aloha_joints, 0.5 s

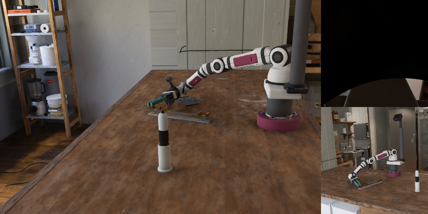R joints 35 97 31 51 106 33, 568 -101 46, 54 83 -10, -80 55 26, 12. Camera 206 1356 516, 20 -93 -31, -98 -20 -4
[0.607, 1.701, 0.544, 0.882, 1.855, 0.569, 0.15]

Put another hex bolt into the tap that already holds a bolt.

[0.607, 1.617, 0.687, 0.906, 1.816, 0.370, 0.50]
